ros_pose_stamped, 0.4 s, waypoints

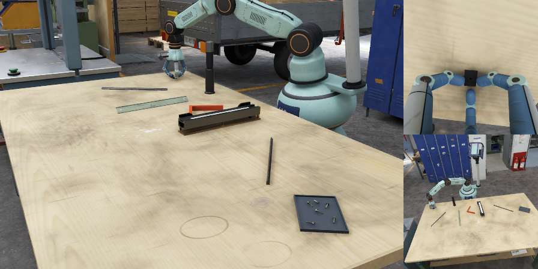R 293 -586 3, 1 -1 -100, -31 -95 0, 23, tips 0 -21 132, 17 10 132, -15 9 131. Base. Camera 1171 1424 489, -43 -84 -34, -89 46 -1
pose: {position: {x: 0.2932, y: -0.5859, z: 0.0026}, orientation: {x: 0.988, y: -0.155, z: 0.004, w: 0.003}}
gripper: {position: 0.0226}
thumb: {thumb_x: 0.0000, thumb_y: -0.0207, thumb_z: 0.1323}
index: {index_x: 0.0166, index_y: 0.0103, index_z: 0.1317}
middle: {middle_x: -0.0153, middle_y: 0.0089, middle_z: 0.1311}
base: {forward: 0.0000, left: 0.0000, turn_left: 0.000}

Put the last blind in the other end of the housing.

gripper: {position: 0.0061}
thumb: {thumb_x: 0.0000, thumb_y: -0.0173, thumb_z: 0.1315}
index: {index_x: 0.0139, index_y: 0.0074, index_z: 0.1312}
middle: {middle_x: -0.0129, middle_y: 0.0073, middle_z: 0.1306}
base: {forward: -0.0001, left: 0.0001, turn_left: 0.000}
